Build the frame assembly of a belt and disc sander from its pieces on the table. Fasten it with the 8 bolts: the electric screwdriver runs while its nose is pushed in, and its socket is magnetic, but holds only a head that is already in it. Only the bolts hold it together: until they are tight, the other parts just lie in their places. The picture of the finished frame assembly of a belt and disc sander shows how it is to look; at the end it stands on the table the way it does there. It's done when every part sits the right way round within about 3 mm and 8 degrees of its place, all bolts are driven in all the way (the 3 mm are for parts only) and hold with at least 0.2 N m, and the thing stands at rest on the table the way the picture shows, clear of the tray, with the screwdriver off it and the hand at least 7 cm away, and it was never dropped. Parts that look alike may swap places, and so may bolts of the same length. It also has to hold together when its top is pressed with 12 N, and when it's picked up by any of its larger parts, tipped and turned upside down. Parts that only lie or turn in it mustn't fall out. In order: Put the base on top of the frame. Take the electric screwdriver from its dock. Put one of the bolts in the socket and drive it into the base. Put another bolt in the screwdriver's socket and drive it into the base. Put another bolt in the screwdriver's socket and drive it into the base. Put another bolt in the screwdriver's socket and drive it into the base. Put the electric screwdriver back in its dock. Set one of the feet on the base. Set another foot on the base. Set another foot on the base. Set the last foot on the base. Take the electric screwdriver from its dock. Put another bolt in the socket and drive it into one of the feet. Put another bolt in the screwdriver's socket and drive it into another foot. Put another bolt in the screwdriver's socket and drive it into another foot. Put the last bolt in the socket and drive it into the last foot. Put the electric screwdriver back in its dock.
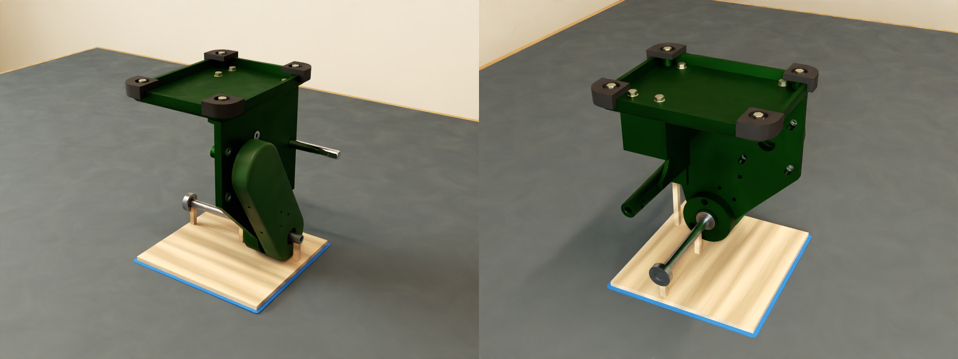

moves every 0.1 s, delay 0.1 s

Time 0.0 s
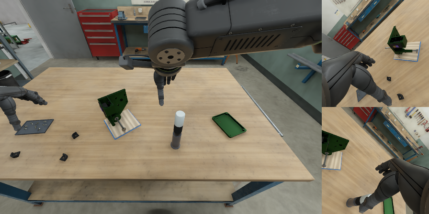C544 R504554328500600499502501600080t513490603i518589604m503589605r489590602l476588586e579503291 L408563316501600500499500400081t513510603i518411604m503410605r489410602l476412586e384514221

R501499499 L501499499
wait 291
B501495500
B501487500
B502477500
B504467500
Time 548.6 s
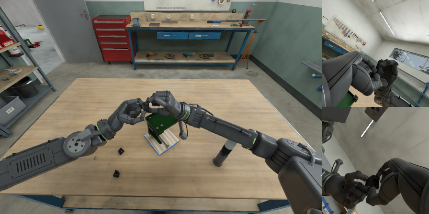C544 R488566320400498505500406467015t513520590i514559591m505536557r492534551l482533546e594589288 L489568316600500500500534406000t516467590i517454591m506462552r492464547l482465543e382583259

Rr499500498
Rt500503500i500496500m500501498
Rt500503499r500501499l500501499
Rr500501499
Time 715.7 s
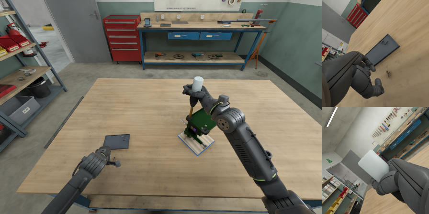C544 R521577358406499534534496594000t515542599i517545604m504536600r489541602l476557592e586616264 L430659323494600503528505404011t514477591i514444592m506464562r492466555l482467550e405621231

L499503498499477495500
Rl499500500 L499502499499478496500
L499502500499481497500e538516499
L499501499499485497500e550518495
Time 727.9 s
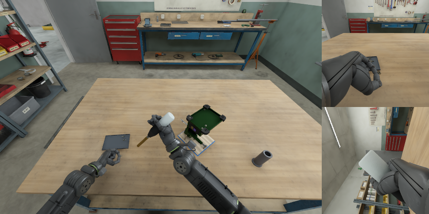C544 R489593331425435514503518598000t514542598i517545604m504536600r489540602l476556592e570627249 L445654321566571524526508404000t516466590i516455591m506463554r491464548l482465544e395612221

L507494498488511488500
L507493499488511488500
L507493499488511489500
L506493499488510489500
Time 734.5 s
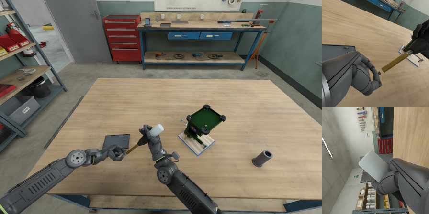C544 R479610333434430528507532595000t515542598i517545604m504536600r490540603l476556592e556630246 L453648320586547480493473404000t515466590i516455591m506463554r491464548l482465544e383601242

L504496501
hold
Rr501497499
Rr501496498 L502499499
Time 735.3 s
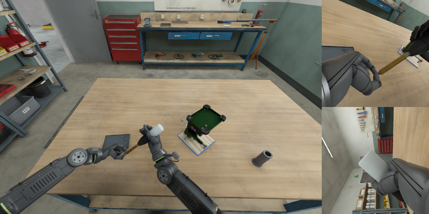C544 R479610333434430528507532595000t514542598i517545604m504536600r490540602l476556592e556630246 L454647321586547480493473404000t515466590i516455591m506463554r491464548l482465544e383601242

Rl501500500
Rr500498499 L500498498
L501498498
L501498498
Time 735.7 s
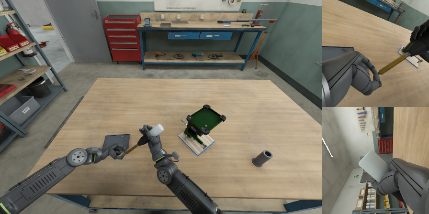C544 R479610333434430528507532595000t514542598i517545604m504536600r490540602l476557592e556630246 L454647321586547480493473404000t515466590i516455591m506463554r491464548l482465544e383601242

Rr500499500l499501500 L501499498
hold
L502500498
Rr500500499l501499500 L502500499
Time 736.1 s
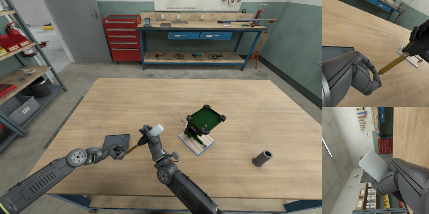C544 R479610333434430528507532594000t514543598i517545604m504536600r490540603l475558592e556630245 L454647321586547480493473404000t515466590i516455591m506463554r491464548l482465544e383600242

Rr500500499
Rr500499500 L501499500
Rr500499500
L501498500
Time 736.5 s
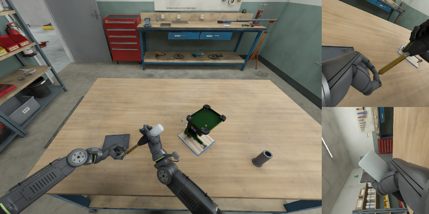C544 R479610333434430528507532594000t514543598i517545604m504536600r490541603l476557592e556630245 L454647321586547480493473404000t516466590i516455591m506463554r491464548l482465544e383601242

Rl499500500 L502498500
hold
hold
Lt500496498
Rl501499500
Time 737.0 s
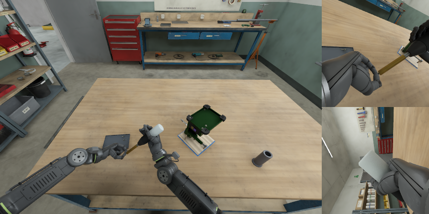C544 R479610333434430528507532595000t514543598i517545604m504536600r490540602l475557592e556630246 L454647321586547480493473404000t515466590i516455591m506463554r491464548l482465544e383601242

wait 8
Rt507525482
hold
hold
hold
hold
Rl499500500
hold
hold
Rl501499500
hold
hold
hold
Lt500498499i500501499
L502499499t500501500i500499500
hold
hold
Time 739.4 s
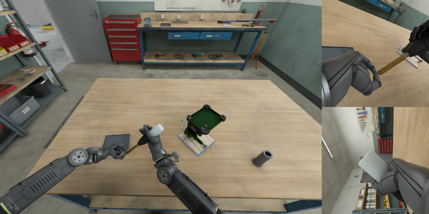C544 R479610333434430528507532595000t514543598i517545604m504536600r490540602l476557592e556630246 L455646321586547480493473404000t515466590i516454591m506463554r491464548l482465544e383601242

L500499499t500501500i500499500
L499499499
R503497499 L495499499t500506500i499495500m500500501r500500501l500500501
R505495500 L490499500t500504500i499497500m500501504r500500502l500500502
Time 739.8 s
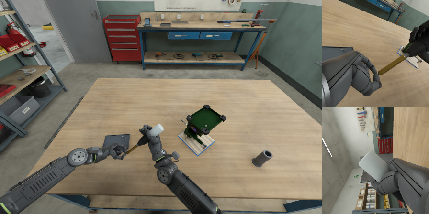C544 R479610333434430528507532595000t514543598i517545604m504536600r490540602l476557592e556630245 L454646321586547480493473404000t515468590i516452591m506463554r491464549l482465544e383601242

R511489501500501498500 L486499502502502502500t500506501i499495501m500500505r500502505l501502503
R517480502501501495500 L485498505503504504500t500501500i500499501m499500505l500501502
R525468502501501492500 L486498510506507506500t500503500i500497501m499500504r500500503l500501502
R531456503502502489500 L489498515508510508500t500501500i500499500m500500502r500500502
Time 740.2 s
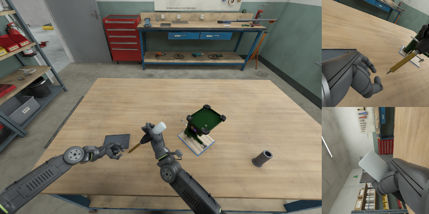C544 R484604333431433529509531595000t514543598i517545604m504536600r490540602l476557592e558631243 L449646323584550479490475404004t515473590i515448592m505463560r492466553l482466547e382600243

R536449503503502486500l499500500 L492498520511513511500t500503500i500497500m500500502l500500501
R538445502504503484500 L494499522512515512500t500501500i499500500l500500501
R541443501504503483500e485501491 L494499524513516514500t499503500i499497500r500500501l500500501
R543442500504503482500l501499500 L495500524513516514500t500501500i500499500m500500501r500501501l501501502
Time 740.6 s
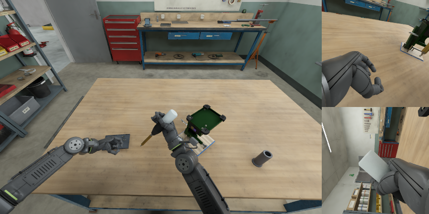C544 R495587335421445528517525595000t514543598i517545604m504536600r490540602l475557592e554631237 L446646330572564473477486404008t515475590i515446592m505463562r492466555l481466548e385601250

R545444501504504481500e515498521 L495500523513516514500t500503500i500497500
R545448502504504481500e537493533 L495499523513515513500t500501500i500499500
R547458504504504480500 L496499522513515513500t500502500i500498500
R549468504504504479500 L496500522514516513500
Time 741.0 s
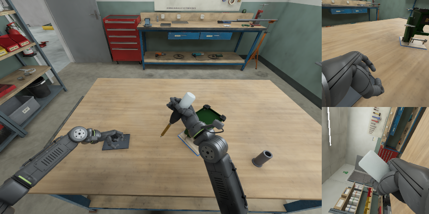C544 R510571336412463529525516595000t514543598i517545604m504535600r490540602l476557592e564629245 L443647338556578472461495408011t514477590i515444592m505463562r492467555l482467550e388602259

R551479503504504478500 L496503522514516512500
R552487502505504478500 L496505522515517512500
R549495502505503479500 L495508522515517511500
R543501502504503482500 L495510522515517511500
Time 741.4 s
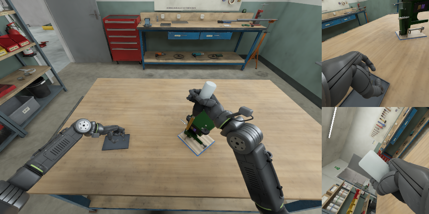C544 R526567337406485532532504595000t514543598i517545604m504535600r490540602l476557592e586621249 L441649346540589476443503418012t514478590i515443592m505463562r492467555l482467550e392602266

R533505502503502486500 L495512521515517510500
R522508502502502490500 L495512521515517510500
R512507501 L495512520515517510500
L495512520515517510500
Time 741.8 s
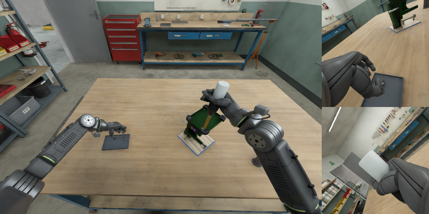C544 R535569338406496534534497594000t514543598i517545604m504535600r490540602l476557592e596614246 L439653353527595484429508430012t514478590i515443592m505463562r492467555l482467550e396603272

Rt508525482 L495512519514516510500
L495512519514516510500
R500499498 L495511517513514509500
L496509514511512507500
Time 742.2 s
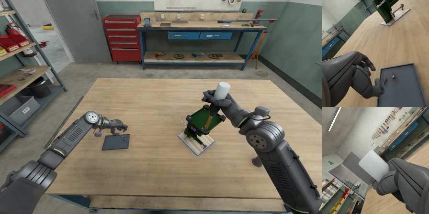C544 R535570338406497534534497594000t515542599i517545604m504535600r490540602l476557592e597614245 L437658361513599498415510449012t514478590i515443592m505463562r492467555l482467550e404602280

L497506509508509505500
hold
hold
hold
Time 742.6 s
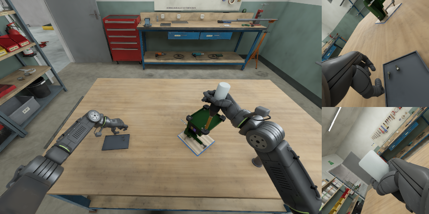C544 R535570338406497534534497594000t515542599i517545604m504535600r490540602l476557592e597614244 L436660364509600504411509456012t514478590i515443592m505463562r492467555l482467550e406602282

L499499499
hold
Rt507525482
R500499499500500499500 L500499499
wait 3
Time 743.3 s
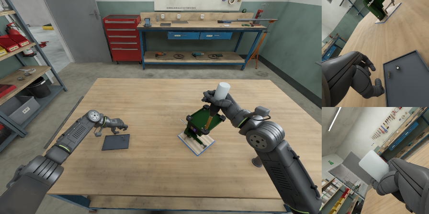C544 R535571338406497534534497594000t515542599i517545604m504535600r490540602l476557592e597614245 L436660364508600504411509456012t514478590i515443592m505463562r492467555l482467550e406602282

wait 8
Rl499500500
hold
hold
Rl501499500 L501502496500498500500
R500501499499499499500 L503506492500495501500
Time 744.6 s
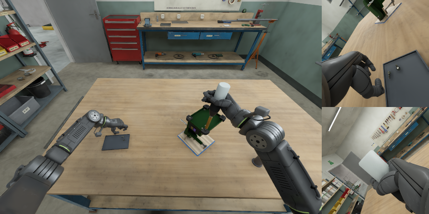C544 R535571338406497534534497594000t515542599i517545604m504535600r490540602l475557592e597614245 L436660364508600504411509456012t514478590i515443592m505463562r492467555l482467550e406602282

R500502499 L504512489500493501500
R500502499 L505516488501492500500
R500501499500500499500 L504516490501494500500
L503514492500496500500
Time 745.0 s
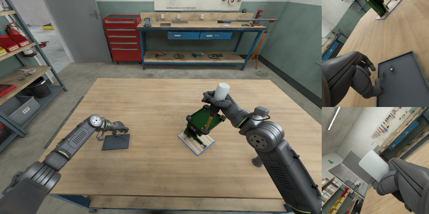C544 R536572338406497533533497594000t515542599i517545604m504535600r490540602l476556592e598613244 L438665360507600505415509449012t514478590i515443592m505463562r492467555l482467550e404605277

L501509495500498500500
R499499499500500499500
hold
hold
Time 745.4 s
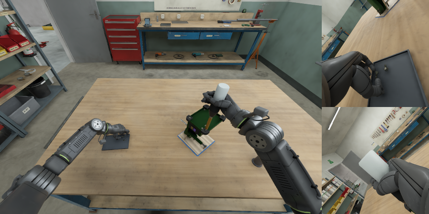C544 R535572338406498533533497594000t515542599i517545604m504535600r490540602l476556592e598613245 L438667360507600505416509447012t514478590i515443592m505463562r492467555l482467550e404606276

L500500499
Lt500501501
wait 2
Lt500500501i500502500
L500501499t500496501i500505500
hold
Lt500497500i500502500
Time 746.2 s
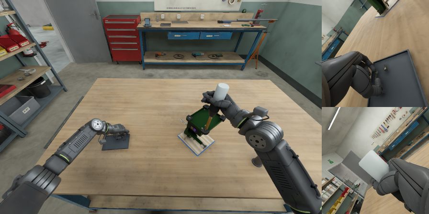C544 R535572339406498533533497594000t515542599i517545604m504535600r490540602l476556592e598613245 L438667360507600505416508447008t514475590i515447592m505463562r492467555l482467550e404606277

R500499499 Li500502499m500500499
L500500500t501497499i501504498m500500497r500500498l500500498
Lt501496499i501505498
Lt501495499i501505498m500500497r500500497l501500498
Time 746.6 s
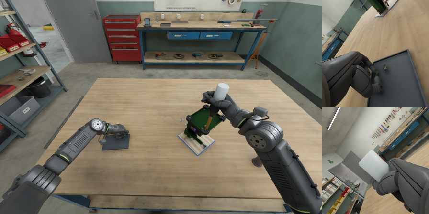C544 R535572339406498533533497594000t515542599i517545604m504535600r490540602l476556592e598613245 L438667360507600505416508447004t515473589i515449590m505463560r492467555l482467549e405606277

Lt501496499i501504499m500500497l501500498
L500499498t500496499i500504499r500500498
L500500498t500497499m500500497r500500498l500500498
L500501499t500497499i500503499r500500498l500500498
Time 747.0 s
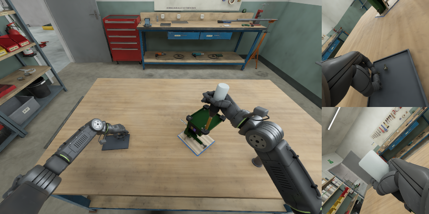C544 R535572338406498533533497594000t515542599i517545604m504535600r490540602l476556592e598613244 L438667360507600505416509447000t515468588i516454589m505463557r492467552l483467547e405606276

L500502499t500496499i500504499m500500498r500500498
Lm500500498r500500498l500499498
Li501504499m500500498r500499498
Lt500498500i500503499r500499498
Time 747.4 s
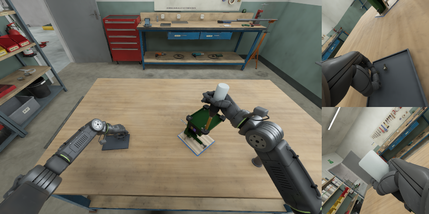C544 R535572339406498533533497594000t515542599i517545604m504535600r490540602l476556592e598613245 L438668360507600505416509447000t515467588i516455590m505463554r492467549l482466544e405606277

L500501499t500499501i500502500m500499499l500499499
Lt501497499i501504498r500499499
Lt501496499
Li501505498
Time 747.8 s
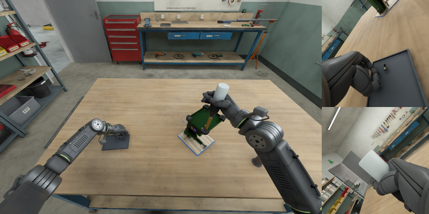C544 R535572339406498533533497594000t515542599i517545604m504535600r490540602l476556592e598613245 L438668360507600505416509447000t515467588i516455590m505462553r492466548l482466543e405606277

Lr499499499l500499500
hold
hold
Lt501495499r500499499
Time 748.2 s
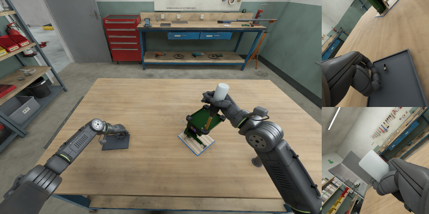C544 R535572339406498533533497594000t515542599i517545604m504535600r490540602l476556592e598613245 L438668360507600505416509447000t515467588i516456590m505462553r491465547l482465543e405606277

Lt500498500i500502499r500499500
Lm500500502r500500501l500501501
Lr500501502
Lm500501502r500501502l501501502
hold
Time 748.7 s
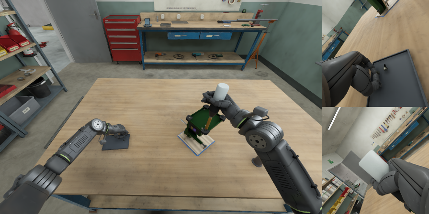C544 R535572339406498533533497594000t515542599i517545604m504535600r490540602l476556592e598613245 L438668360507600505416509447000t515467589i516455590m505463555r491465549l482466544e405606277

Lm500500501r500500501
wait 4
Lm500500499r500500499l500500499
hold
hold
Lr500499499
hold
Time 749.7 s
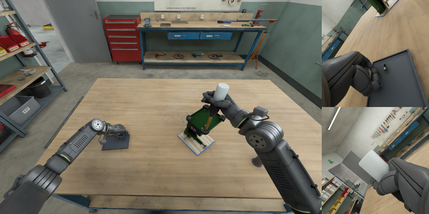C544 R535572339406498533533497594000t515542599i517545604m504535600r490540602l476556592e598613245 L438668360507600505416509447000t515467589i516455590m505463555r491465549l482466544e405606277

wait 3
Lm500500499
Lt501499501
hold
hold
Li501503498
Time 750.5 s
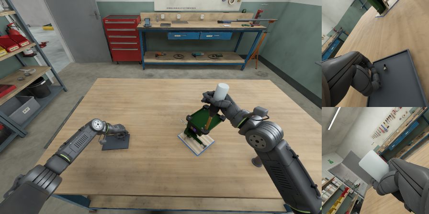C544 R535572339406498533533497594000t515542599i517545604m504535600r490540602l476556592e598613245 L438668360507600505416509447000t515467589i516455590m506463554r492464548l482466544e405606277

hold
hold
R499500499
hold
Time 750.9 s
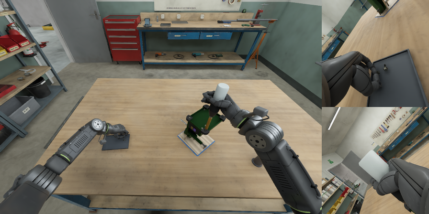C544 R535572339406498533533497594000t515542599i517545604m504535600r490540602l476556592e598613245 L438668360507600505416509447000t515467589i516455590m506463554r492464548l482466544e405606277

R499501499
hold
R499501498
R500501498
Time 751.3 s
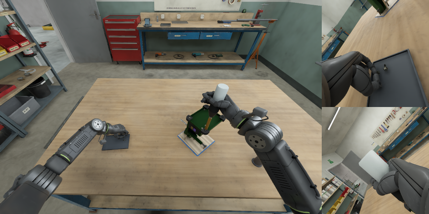C544 R535572339406498533533497594000t515542599i517545604m504535600r490540602l476556592e598613244 L438668360507600505416509447000t515467589i516455590m506463554r492464548l482466544e405606277

hold
R500500499
hold
hold
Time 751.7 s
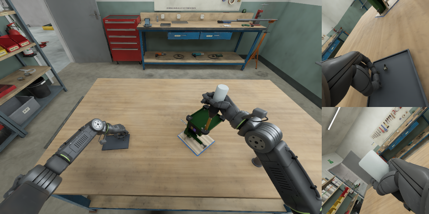C544 R535573339406498533533497594000t515542599i517545604m504535600r490540602l476556592e598613244 L438668360507600505416509447000t515467589i516455590m506463554r492464548l482466544e405606277

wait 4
R500499501499500499500
R501500504497500500500
R501501507496500500500
R501501508495500500500
R501501508495500500500
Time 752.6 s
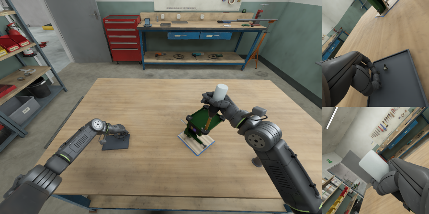C544 R536573340406498533533500594000t515542599i517545604m504535600r490540602l476556592e598613246 L438668360507600505416509447000t515467589i516455590m506463554r492464548l482466544e405606277

R501501507496500500500
R500501505497500500500
R500502502
R500502500
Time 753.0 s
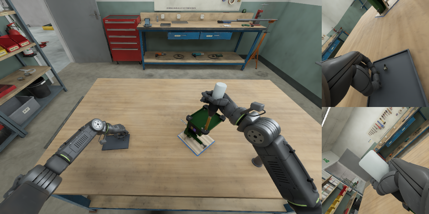C544 R536574343406499533533505594000t515542599i517545604m504535600r490540602l476556592e598613248 L438668360507600505416509447000t515467589i516455590m506463554r492464548l482466544e405606277

R500502499500500499500
R500501498501500499500
R499500497502500499500
R499499495503500499500
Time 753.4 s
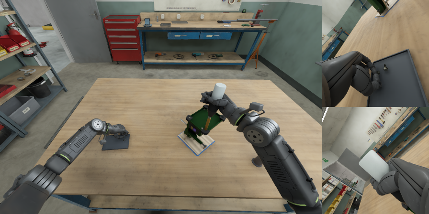C544 R536575343406499533533504594000t515542599i517545604m504535600r490540602l476556592e598613247 L438668360507600505416509447000t515467589i516455590m506463554r492464548l482466544e405606277

R499499493504500499500
R499498491505500499500
R498499490506500499500
R498499491
